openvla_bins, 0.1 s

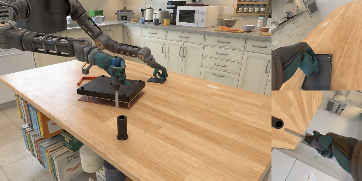R -60 -31 763, 23 64 -73, 97 -6 25, 0, tips 64 97 79, 21 37 81, 5 31 66, -11 34 68. L 174 -64 1532, 7 96 26, -98 11 -14, 0, tips 18 -39 103, 19 -54 105, 7 -43 71, -10 -40 64. Base. Camera 521, -1 -92 -38

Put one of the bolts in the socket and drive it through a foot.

128 128 128 128 128 128 0 128 128 128 128 128 128 128 128 128 128 128 128 128 129 128 128 128 128 0 127 132 130 127 124 131 128 128 131 128 128 132 128 128 128
